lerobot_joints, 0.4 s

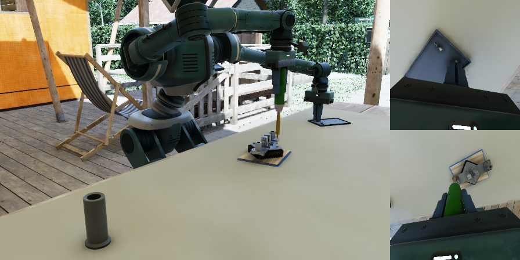R joints 109 12 -96 86 -73 90 73, 449 6 203, 2 0 -100, 0 -100 0, 32. L joints 29 78 -36 101 -102 85 -75, 389 460 15, 0 1 -100, -100 5 0, 4. Torso joints 293. Base. Camera 1005 -1003 379, -65 71 -26, 74 67 -1
{"right_j1.pos": 109.0, "right_j2.pos": 12.1, "right_j3.pos": -95.7, "right_j4.pos": 86.3, "right_j5.pos": -72.5, "right_j6.pos": 89.6, "right_j7.pos": 73.1, "right_grip.pos": 29, "left_j1.pos": 28.8, "left_j2.pos": 78.3, "left_j3.pos": -36.0, "left_j4.pos": 100.9, "left_j5.pos": -101.6, "left_j6.pos": 85.4, "left_j7.pos": -75.1, "left_grip.pos": 3, "t1.pos": 292.6, "forward.pos": 0.0, "left.pos": 0.0, "turn_left.pos": 0.0}

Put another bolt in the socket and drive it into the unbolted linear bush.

{"right_j1.pos": 108.9, "right_j2.pos": 12.0, "right_j3.pos": -95.7, "right_j4.pos": 86.1, "right_j5.pos": -72.2, "right_j6.pos": 89.9, "right_j7.pos": 73.0, "right_grip.pos": 0, "left_j1.pos": 28.8, "left_j2.pos": 78.2, "left_j3.pos": -36.1, "left_j4.pos": 100.8, "left_j5.pos": -101.7, "left_j6.pos": 85.4, "left_j7.pos": -75.1, "left_grip.pos": 0, "t1.pos": 292.3, "forward.pos": 0.0, "left.pos": 0.0, "turn_left.pos": 0.0}
